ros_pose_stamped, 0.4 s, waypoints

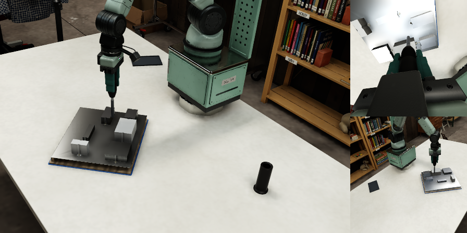R 426 -11 974, 0 0 -100, -79 -62 0, 33. Camera 1040 1033 1687, -54 -62 -57, -78 62 7
pose: {position: {x: 0.4260, y: -0.0109, z: 0.9742}, orientation: {x: -0.900, y: 0.437, z: 0.002, w: 0.001}}
gripper: {position: 0.0330}

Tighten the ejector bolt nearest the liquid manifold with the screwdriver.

pose: {position: {x: 0.4419, y: -0.0438, z: 0.9448}, orientation: {x: -0.883, y: 0.469, z: -0.002, w: 0.001}}
gripper: {position: 0.0001}
